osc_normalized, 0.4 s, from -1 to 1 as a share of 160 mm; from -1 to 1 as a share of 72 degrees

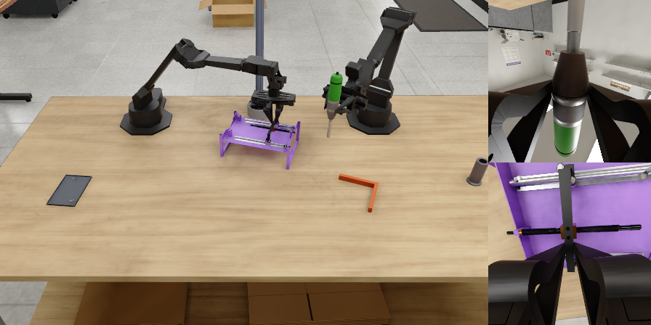R 249 48 126, 1 6 -100, -30 -95 -7, 10. L 392 216 268, 79 -60 9, 61 80 0, 36. Camera 1519 -42 956, -78 -1 -63, -1 100 -1

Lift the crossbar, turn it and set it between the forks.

[0.000, 0.000, 0.000, 0.000, 0.000, 0.000, 1.00, 0.000, 0.000, 0.000, 0.000, 0.000, 0.000, 0.21]
